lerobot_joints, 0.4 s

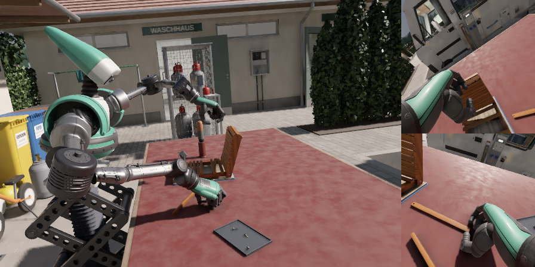R joints 43 77 -58 122 37 -40 78, 483 -226 3, 6 38 -92, 99 -16 0, 13, tips 17 27 107, 17 67 108, 6 43 73, -10 40 65, -21 40 58. L joints 121 36 -99 108 67 -67 79, 560 16 243, 10 -15 -98, -99 6 -11, 12, tips 17 -28 106, 17 -66 108, 6 -43 74, -10 -40 66, -21 -39 59. Torso joints 191. Base. Camera 359 -1144 481, 12 97 -22, 99 -14 -9
{"right_j1.pos": 42.7, "right_j2.pos": 77.0, "right_j3.pos": -58.4, "right_j4.pos": 122.4, "right_j5.pos": 37.0, "right_j6.pos": -39.6, "right_j7.pos": 78.5, "right_grip.pos": 13, "right_thumb_x.pos": 17.1, "right_thumb_y.pos": 27.1, "right_thumb_z.pos": 106.6, "right_index_x.pos": 17.2, "right_index_y.pos": 66.8, "right_index_z.pos": 108.0, "right_middle_x.pos": 6.3, "right_middle_y.pos": 43.1, "right_middle_z.pos": 73.2, "right_ring_x.pos": -10.3, "right_ring_y.pos": 40.2, "right_ring_z.pos": 64.8, "right_little_x.pos": -21.5, "right_little_y.pos": 39.5, "right_little_z.pos": 58.4, "left_j1.pos": 121.5, "left_j2.pos": 35.5, "left_j3.pos": -99.3, "left_j4.pos": 108.3, "left_j5.pos": 67.0, "left_j6.pos": -66.5, "left_j7.pos": 79.2, "left_grip.pos": 13, "left_thumb_x.pos": 17.3, "left_thumb_y.pos": -27.6, "left_thumb_z.pos": 106.5, "left_index_x.pos": 17.3, "left_index_y.pos": -66.4, "left_index_z.pos": 107.7, "left_middle_x.pos": 6.4, "left_middle_y.pos": -43.5, "left_middle_z.pos": 74.0, "left_ring_x.pos": -9.6, "left_ring_y.pos": -40.1, "left_ring_z.pos": 66.0, "left_little_x.pos": -21.4, "left_little_y.pos": -39.1, "left_little_z.pos": 59.3, "t1.pos": 190.8, "forward.pos": 0.0, "left.pos": 0.0, "turn_left.pos": 0.0}

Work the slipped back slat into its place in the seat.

{"right_j1.pos": 44.5, "right_j2.pos": 78.8, "right_j3.pos": -56.8, "right_j4.pos": 124.8, "right_j5.pos": 41.0, "right_j6.pos": -41.7, "right_j7.pos": 77.0, "right_grip.pos": 14, "right_thumb_x.pos": 17.0, "right_thumb_y.pos": 27.2, "right_thumb_z.pos": 106.6, "right_index_x.pos": 16.6, "right_index_y.pos": 66.7, "right_index_z.pos": 107.9, "right_middle_x.pos": 6.3, "right_middle_y.pos": 43.3, "right_middle_z.pos": 74.2, "right_ring_x.pos": -10.4, "right_ring_y.pos": 39.8, "right_ring_z.pos": 66.1, "right_little_x.pos": -21.5, "right_little_y.pos": 39.5, "right_little_z.pos": 59.4, "left_j1.pos": 121.5, "left_j2.pos": 35.5, "left_j3.pos": -99.3, "left_j4.pos": 108.2, "left_j5.pos": 67.0, "left_j6.pos": -66.5, "left_j7.pos": 79.3, "left_grip.pos": 13, "left_thumb_x.pos": 17.2, "left_thumb_y.pos": -27.4, "left_thumb_z.pos": 106.6, "left_index_x.pos": 16.9, "left_index_y.pos": -66.4, "left_index_z.pos": 107.6, "left_middle_x.pos": 6.4, "left_middle_y.pos": -43.5, "left_middle_z.pos": 74.1, "left_ring_x.pos": -9.7, "left_ring_y.pos": -40.3, "left_ring_z.pos": 66.1, "left_little_x.pos": -21.5, "left_little_y.pos": -39.2, "left_little_z.pos": 59.9, "t1.pos": 190.8, "forward.pos": 0.1, "left.pos": 0.0, "turn_left.pos": 0.0}
